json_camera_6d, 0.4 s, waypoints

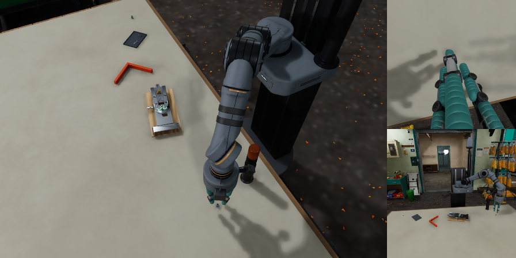R 81 226 1021, 2 58 81, -81 -46 35, 30. Base. Camera 1025, -2 -59 -81
{"arm": {"position": [0.081, 0.226, 1.021], "rotation": [-0.579, 0.671, -0.462, -0.815, -0.462, 0.350], "gripper": 0.030}, "base": [0.000, 0.000, 0.000]}

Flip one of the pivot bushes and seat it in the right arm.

{"arm": {"position": [0.087, 0.235, 1.021], "rotation": [-0.556, 0.680, -0.478, -0.831, -0.440, 0.340], "gripper": 0.030}, "base": [0.000, 0.000, 0.000]}
